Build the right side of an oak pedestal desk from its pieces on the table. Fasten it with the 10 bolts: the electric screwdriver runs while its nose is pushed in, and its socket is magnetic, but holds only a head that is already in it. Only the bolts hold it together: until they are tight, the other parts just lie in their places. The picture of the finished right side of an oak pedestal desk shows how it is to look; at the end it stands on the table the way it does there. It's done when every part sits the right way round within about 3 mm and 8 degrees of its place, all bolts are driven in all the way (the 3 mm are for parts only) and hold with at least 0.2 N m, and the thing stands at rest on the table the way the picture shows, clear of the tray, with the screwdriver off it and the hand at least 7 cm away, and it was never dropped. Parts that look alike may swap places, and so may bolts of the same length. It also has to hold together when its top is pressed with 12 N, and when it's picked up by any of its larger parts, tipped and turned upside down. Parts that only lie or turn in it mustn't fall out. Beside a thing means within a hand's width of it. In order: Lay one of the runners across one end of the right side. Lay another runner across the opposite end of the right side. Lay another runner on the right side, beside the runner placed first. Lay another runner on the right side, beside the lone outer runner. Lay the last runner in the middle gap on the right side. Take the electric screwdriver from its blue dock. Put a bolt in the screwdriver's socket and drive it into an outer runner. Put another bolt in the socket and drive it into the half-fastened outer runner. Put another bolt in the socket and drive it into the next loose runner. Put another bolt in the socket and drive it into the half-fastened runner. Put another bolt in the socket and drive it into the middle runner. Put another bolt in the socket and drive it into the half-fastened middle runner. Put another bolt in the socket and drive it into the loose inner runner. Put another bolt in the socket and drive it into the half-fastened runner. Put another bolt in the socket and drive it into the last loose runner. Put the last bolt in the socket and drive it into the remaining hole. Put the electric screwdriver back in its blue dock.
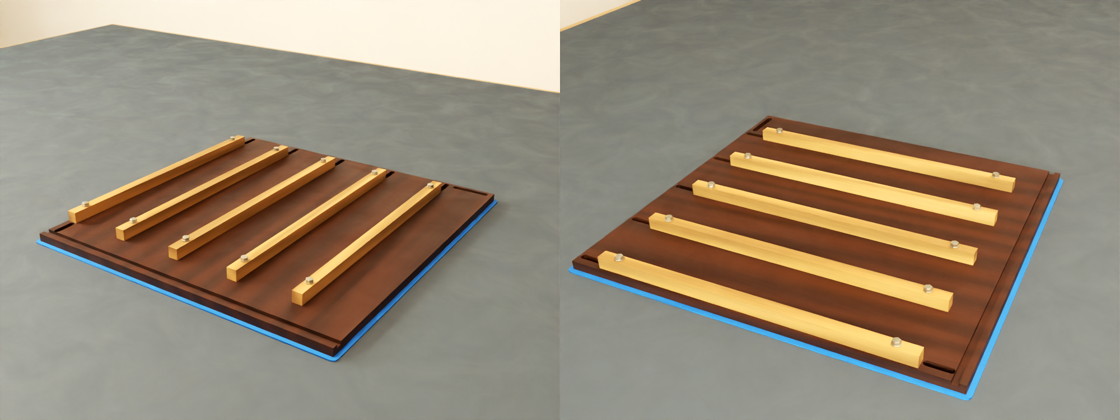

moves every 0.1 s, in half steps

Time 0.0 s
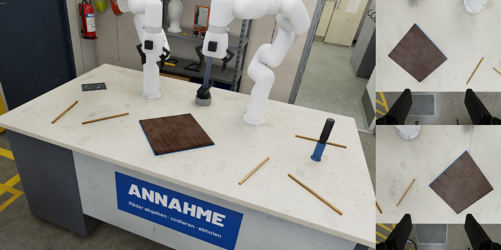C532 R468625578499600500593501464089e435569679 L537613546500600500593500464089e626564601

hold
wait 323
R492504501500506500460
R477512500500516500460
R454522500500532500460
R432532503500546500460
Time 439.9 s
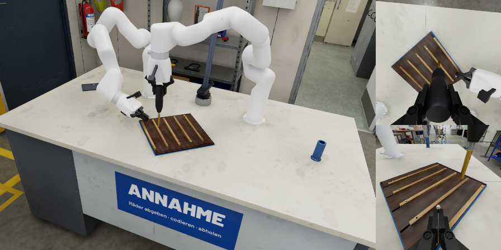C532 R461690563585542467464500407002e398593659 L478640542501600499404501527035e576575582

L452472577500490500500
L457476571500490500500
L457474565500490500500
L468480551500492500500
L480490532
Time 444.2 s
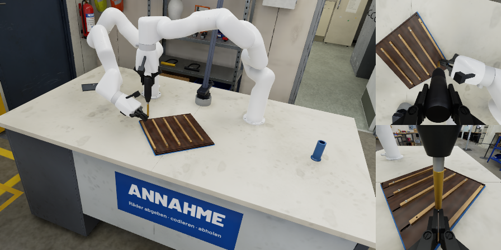C532 R460690563585541467464500407002e398594659 L464640562501600499401501516035e567580585

L500500500500482500500
L500498500500502500500
L500498500500522500500
L500500500500530500500
L500500500500522500500
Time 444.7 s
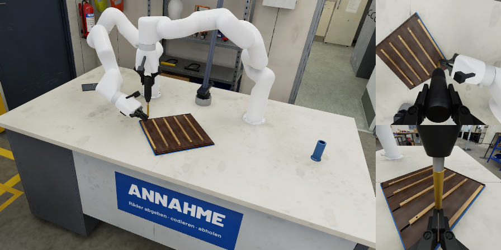C532 R460690563585541467464500407002e398594659 L464640562501600499402501522035e567580585

L500500500500498500500
L500500500500484500500
L500500500500486500500
hold
hold
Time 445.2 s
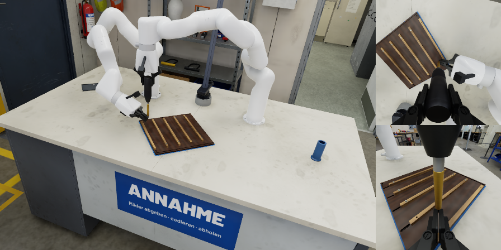C532 R460690563585541467464500407002e398594659 L464641562501600499401502517035e567580585

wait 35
R500500500500500500514
R500500500500500500503
R499498502 L500498500
R487494507
R472488513
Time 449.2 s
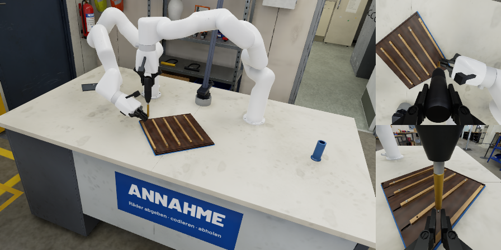C532 R460689564585541467464500407008e398593660 L464641562501600499401502517035e567580585

R451480527510506497500e532462530
R437476545522512497500 L502498501500502500500
R437484557539522495500 L507502511499506502500
R447494565553528494500 L514508524499512502500
R453500567559534493500 L522516537500520500500
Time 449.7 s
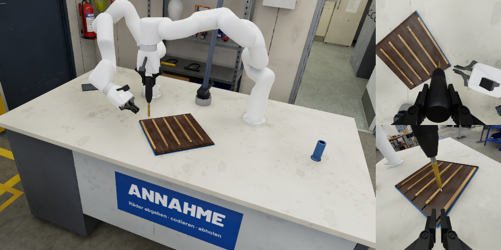C532 R445685576581548466451525416008e412579668 L465642565501600499402501521035e569578586

R453502567559538493500e593440489 L527522544500524500500
R457504568557538492500 L524520537500518500500
R455504567555540492500 L517510526500512500500
R454504568555542492500e596464448 L510502513500508500500
R458502566552542492500
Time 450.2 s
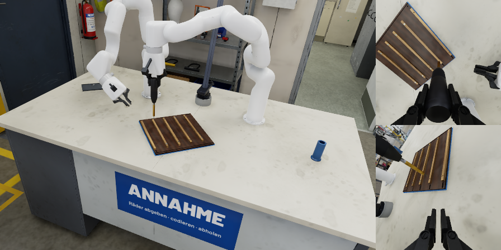C532 R433686594572561466431562464008e438566660 L470647573501600498407501536035e575574589

R454502568552546492500
R455504571552548492500
R456502569549548493500
R454502568549550493500
R453502570546552493500e522506472
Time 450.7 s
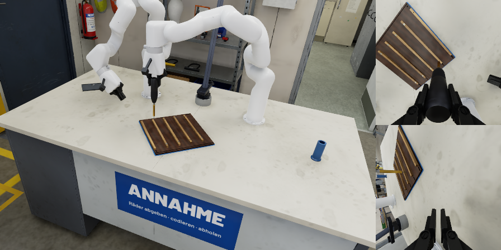C532 R421687613561572467433569528008e456565643 L470646573501600498407501536035e575574589

R453502567543554493500
R451500569541556494500
R453500567541556494500
R453502570539558495500
R454504568538558494500
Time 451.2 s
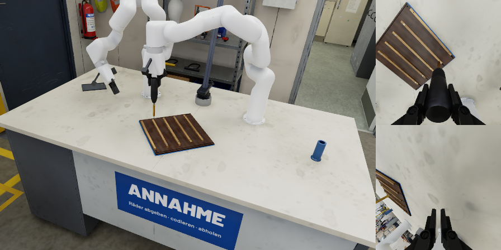C532 R408687631548581468466552579008e458567636 L470646573501600498407501536035e575574589

R454502568535560494500e485504490
R455500567532558495500
R453500570532562495500
R454500565529562495500
R452500564527564495500
